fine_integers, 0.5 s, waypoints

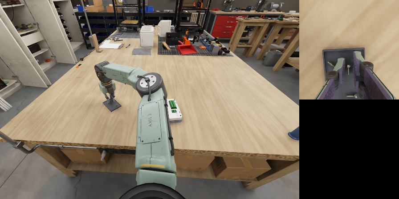R 847 301 23, 10 9 -99, 67 -74 0, 14. Base. Camera 240 4 571, 75 3 -66, 5 -100 0
84731,30065,2340,-28744,-11157,-1997,1433,0,0,0

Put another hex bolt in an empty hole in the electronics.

84731,30066,2140,-28798,-11034,-2001,734,-6,1,0
